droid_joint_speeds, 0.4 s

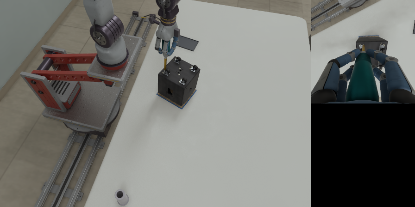R joints 15 -8 127 -1 61 -83, 617 -87 302, 0 -2 -100, 36 93 -2, 12, tips 20 -14 146, 18 15 146, -18 5 143, -18 -5 142. Torso joints 355. Base. Camera 764 -795 1001, -14 52 -84, 96 27 0

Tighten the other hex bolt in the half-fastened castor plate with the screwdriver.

[0.00, 0.00, 0.02, 0.00, -0.02, 0.00, 1.00, 0.000, 0.000, 0.000, 0.000, 0.000, 0.000, 0.000, 0.000, 0.000, 0.000, 0.000, 0.000, 0.000, 0.000, 0.000, 0.000]
